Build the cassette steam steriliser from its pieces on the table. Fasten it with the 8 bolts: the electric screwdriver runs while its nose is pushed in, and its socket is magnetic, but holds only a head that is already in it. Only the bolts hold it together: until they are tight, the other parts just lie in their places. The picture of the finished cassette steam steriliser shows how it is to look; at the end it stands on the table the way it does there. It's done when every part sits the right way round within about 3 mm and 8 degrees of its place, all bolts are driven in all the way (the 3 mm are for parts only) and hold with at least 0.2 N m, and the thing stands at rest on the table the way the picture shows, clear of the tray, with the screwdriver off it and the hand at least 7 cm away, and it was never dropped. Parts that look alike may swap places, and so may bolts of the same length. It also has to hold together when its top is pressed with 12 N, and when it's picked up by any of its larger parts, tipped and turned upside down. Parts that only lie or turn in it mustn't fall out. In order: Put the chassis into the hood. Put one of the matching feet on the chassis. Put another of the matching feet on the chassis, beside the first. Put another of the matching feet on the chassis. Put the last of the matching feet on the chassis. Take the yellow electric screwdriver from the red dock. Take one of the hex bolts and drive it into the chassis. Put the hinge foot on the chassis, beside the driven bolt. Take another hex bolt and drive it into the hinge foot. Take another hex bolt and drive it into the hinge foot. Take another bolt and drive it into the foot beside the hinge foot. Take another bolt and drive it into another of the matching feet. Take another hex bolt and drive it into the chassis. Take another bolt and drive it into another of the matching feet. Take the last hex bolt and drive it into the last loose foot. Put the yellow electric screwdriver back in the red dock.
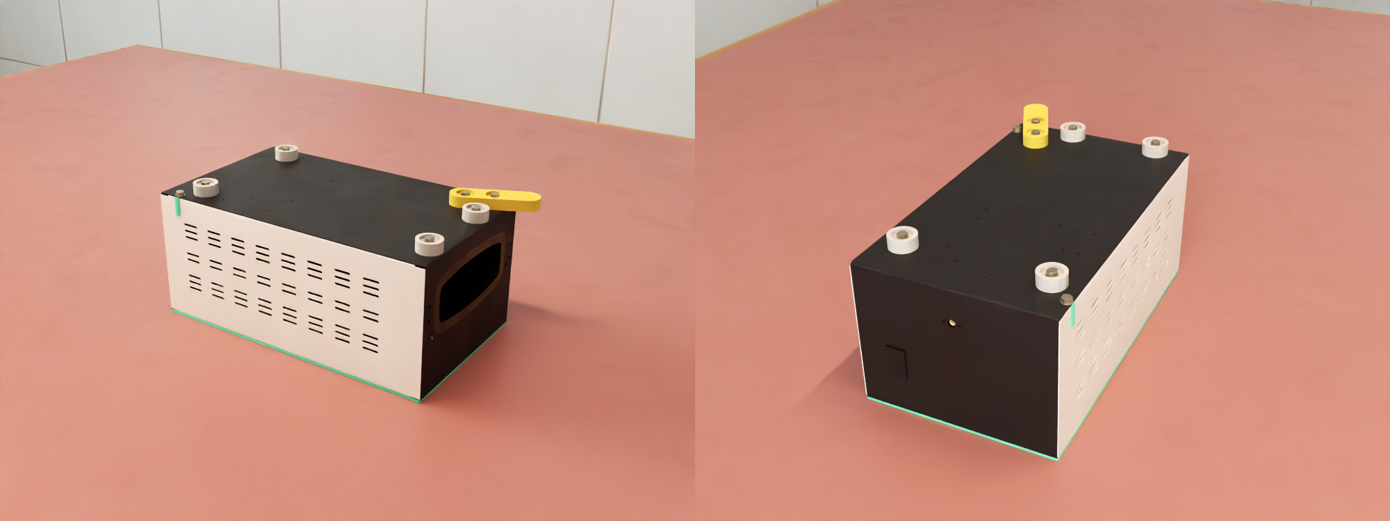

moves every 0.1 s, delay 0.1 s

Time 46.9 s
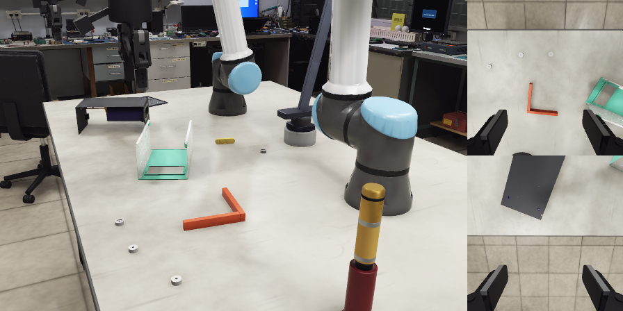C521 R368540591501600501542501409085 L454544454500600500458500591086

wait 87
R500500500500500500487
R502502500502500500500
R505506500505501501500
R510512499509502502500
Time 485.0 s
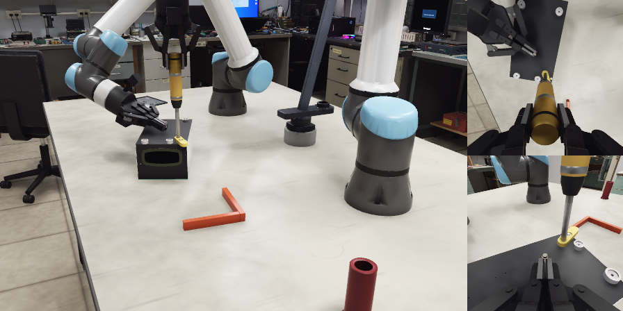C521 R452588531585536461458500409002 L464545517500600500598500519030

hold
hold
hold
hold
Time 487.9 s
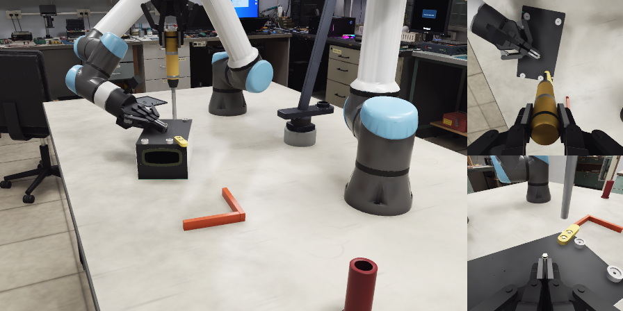C521 R452589531585536461458500409002 L462531521499600500598501518030

R500497500 L486498520501503500500
R500495500 L487505518500503500500
L491510513
R500499500 L495512507
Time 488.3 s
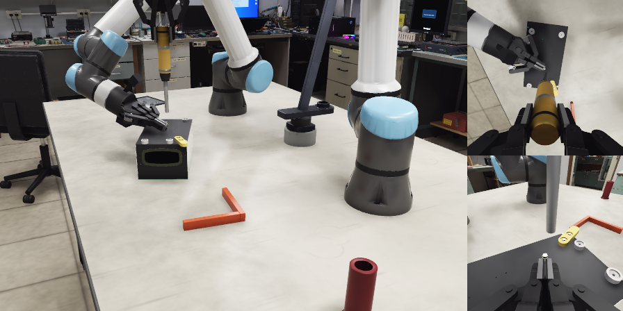C521 R452588531585536461458500409002 L457530528500600500599500514030

L498510503
L500506501
L500502500
hold
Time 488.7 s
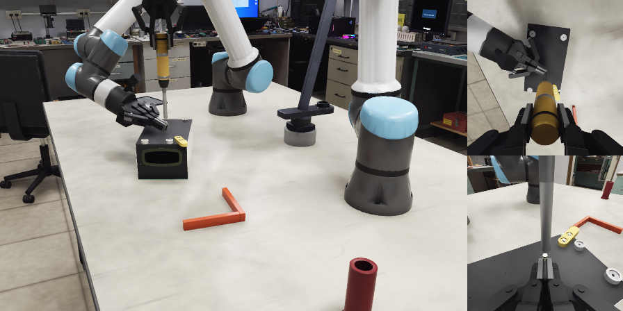C521 R452588531585536461458500409002 L455535530500600500599500513030

hold
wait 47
L500500500
L500502500
L501504500
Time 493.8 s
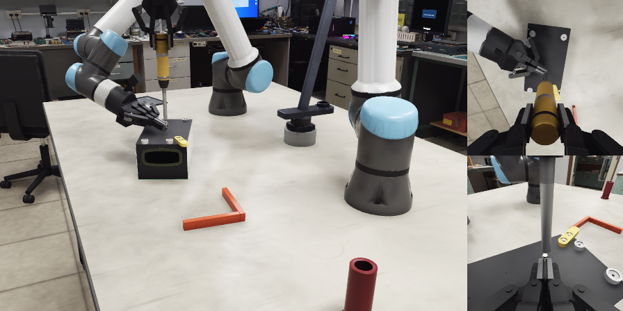C521 R452588531585536461458500409002 L455535530500600500599500514030

L501505500
L500504500500497500500
L500503500500492500500
L500502500500485500500
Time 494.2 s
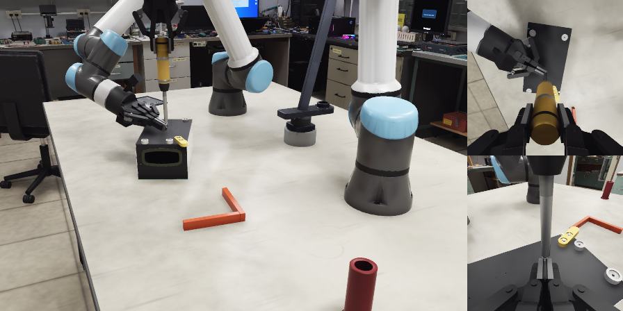C521 R452588531585536461458500409002 L455537530500600500599500515030

R500499500 L500501500500478500500
L500501501500474500500
L500501501500473501500
L500501500500473501500
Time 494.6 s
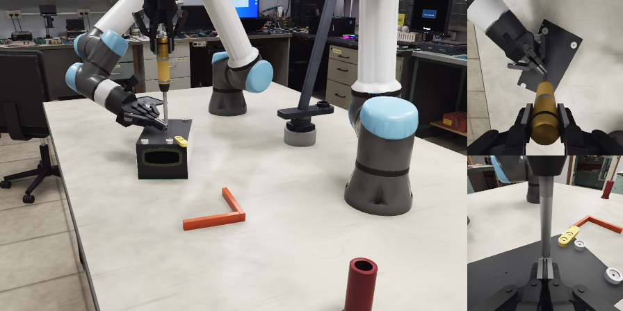C521 R452588531585536461458500409002 L455537530500600500588500548030

L500501500501472500500
L500501500501472500500
L500501500500472500500
L500501500500472500500
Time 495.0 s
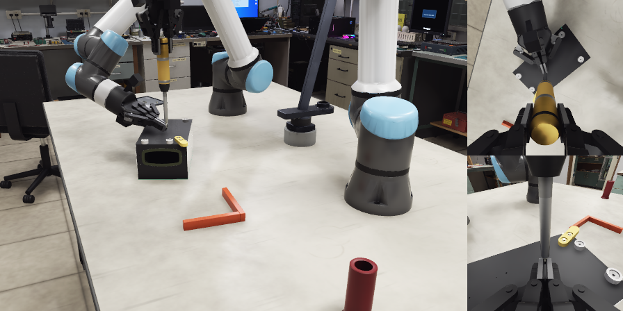C521 R452588531585536461458500409002 L455537530500600500560500580030

L500501500500473501500
L500501500500477501500
L500500500500482500500
L499500500500488500500
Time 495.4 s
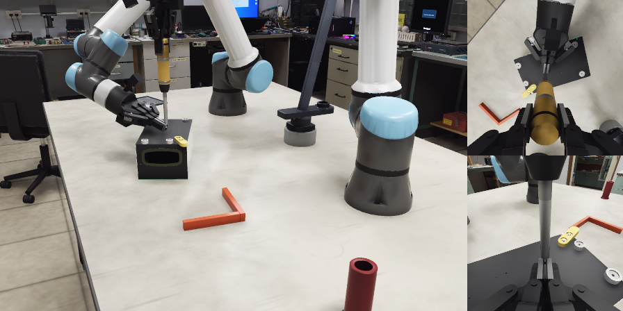C521 R452588531585536461458500409002 L455538530499600500526500596030

L500500500
L500500500500502500500
L500500500500506501500
L500500500500505501500
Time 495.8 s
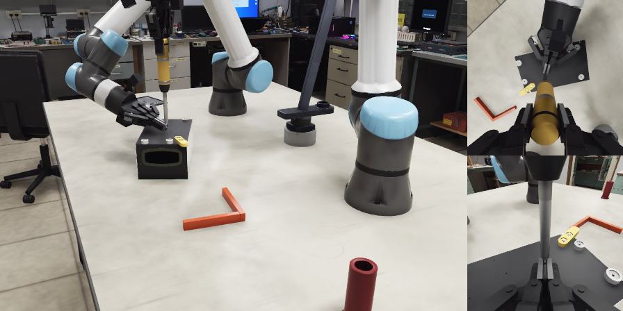C521 R452588531585536461458500409002 L455538530500600500521500598030

hold
L499500500500501500500
hold
hold
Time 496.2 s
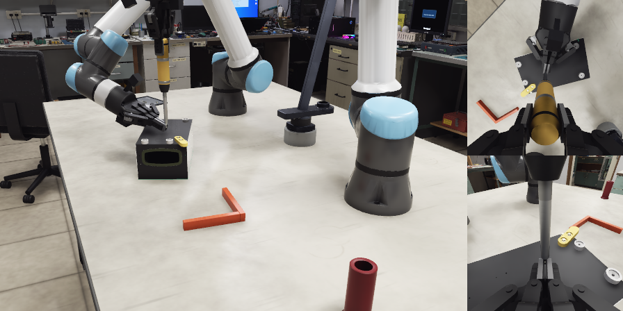C521 R452588531584536461458500409002 L455538530500600500525500597030

hold
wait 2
R500500500500500500514
R500500500500500500504
hold
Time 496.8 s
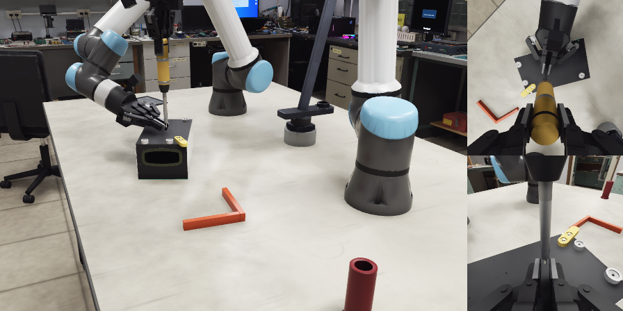C521 R452588531584536461458500409022 L455538530500600500525500597030

hold
hold
hold
hold
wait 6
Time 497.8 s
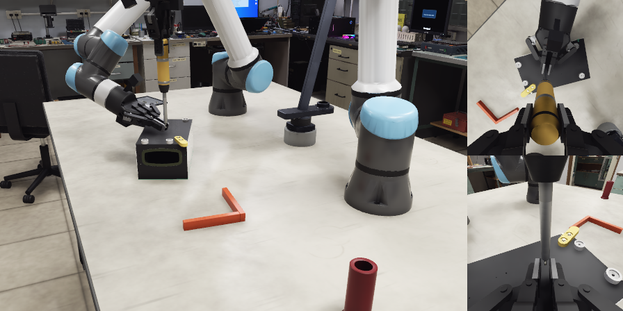C521 R452588531585536461458500409010 L455538530499600500525500597030

hold
hold
hold
hold
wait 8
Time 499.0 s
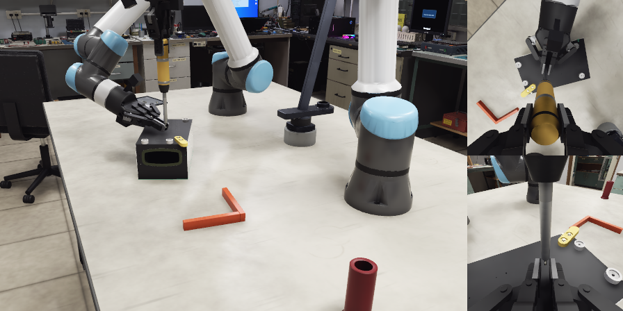C521 R452588531585536461458500409010 L455538530499600500525500597030

hold
R498499501 L500497500
R496498502 L500495500
R492495503 L501493499
R489491505 L501491497
R485488511499499501500 L502490491
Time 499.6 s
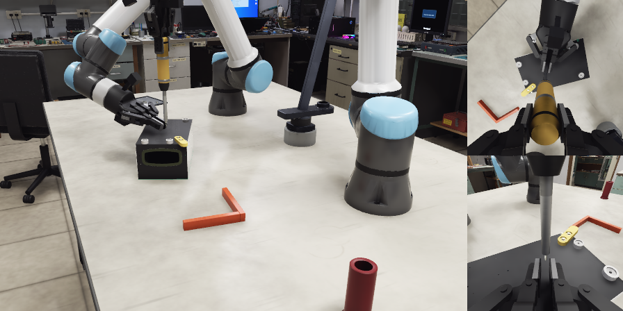C521 R450587532584536461458500409010 L455537530499600500525500597030

R483486518498497502503 L504490484
R485485527496494505503 L505494477
R487484534493491507496 L506498472
R490487542491487510500 L506504472
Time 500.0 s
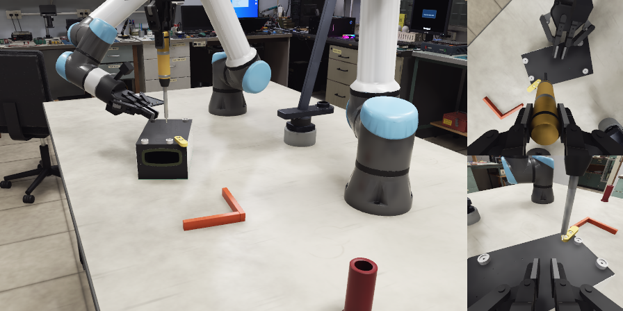C521 R444581540585538463462495408013 L457533524499600500526500597030

R491491549489484512500 L506507475
R493493552488483513500 L505510483
R494495553488483514500 L503510491
R494496554488482514500 L501507496
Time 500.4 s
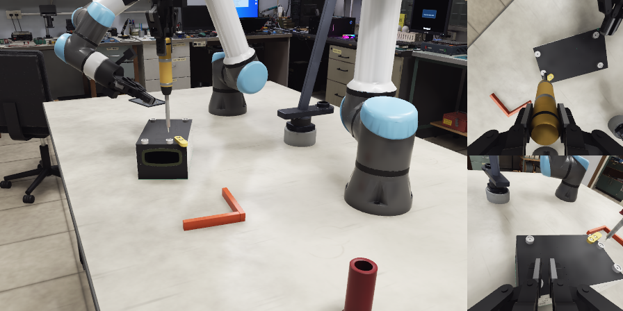C521 R440576560584547473483475405009 L459536513499600500525500597030

R493498555488482514500 L500505499
R493499555488482514500 L500502500
R493500554488482515500
R493502553488482515500
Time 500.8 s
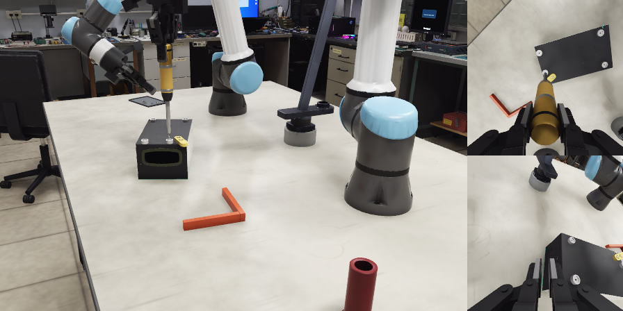C521 R437575581580558481510458410009 L460539512500600500525500597030

R494503553488482514500
R493504555488482515500
R493505555489482515500
R493506554489482515500
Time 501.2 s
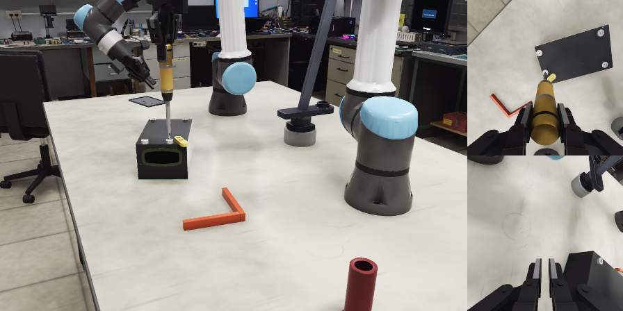C521 R434576604570570488541446426009 L460539512499600500525500597030

R493508554488482515500
R494510553489483514500
R494511552489483514500
R493511553489483515500
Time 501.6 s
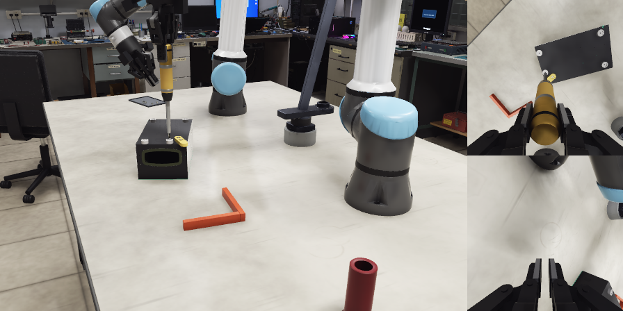C521 R431579627557581488568445450009 L460539512499600500525500597030

R492512552489483515500
R492513551489483514500
R493515552489483514500
R493516552489483514500
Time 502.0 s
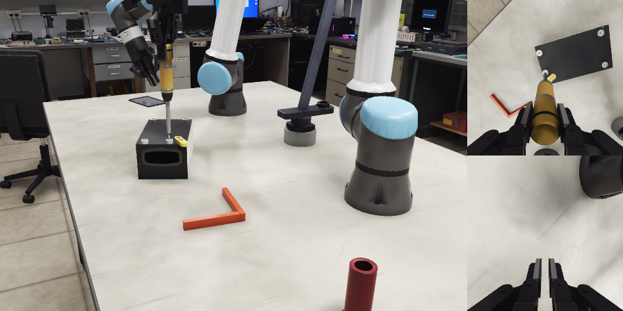C521 R428584652541589483588456483009 L460539512499600500525500597030

R492517552489483514500
R493519551489484514500
R494520550489484514500
R494520547490485513500
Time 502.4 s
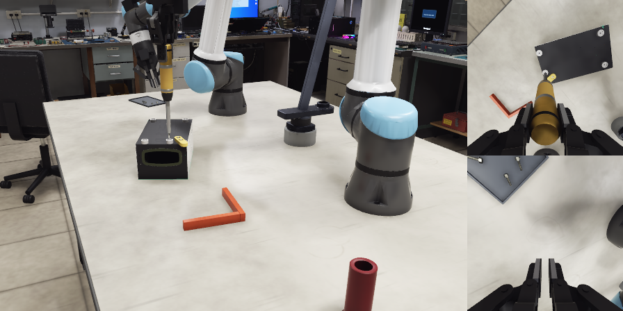C521 R425592674528592474596474512009 L460539512499600500525500597030

R494522542491487512500
R495523534493489510500
R496523524495492507500
R497520515497495505500
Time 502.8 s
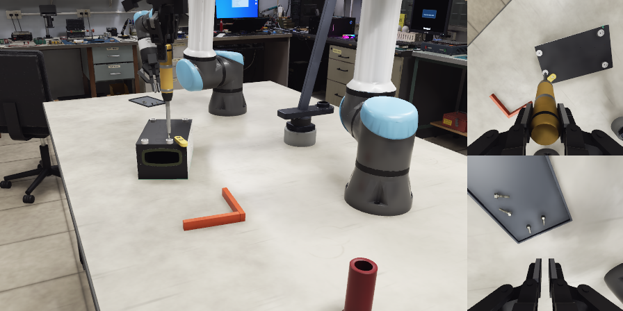C521 R422601692519591464594494533009 L460539512499600500525500597030

R498517507499497503500
R499512503
R499509501
hold
